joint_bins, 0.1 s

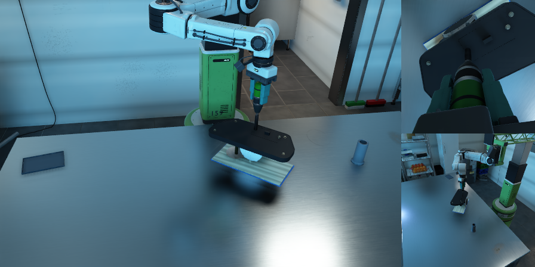R joints 61 90 -95 123 -93 86 123, 675 -3 266, 0 0 -100, 87 49 0, 36. Torso joints 479. Base. Camera 1739 -353 844, -83 12 -55, 14 99 0

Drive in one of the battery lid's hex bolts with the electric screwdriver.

128 128 128 128 128 128 128 0 128 128 128 128
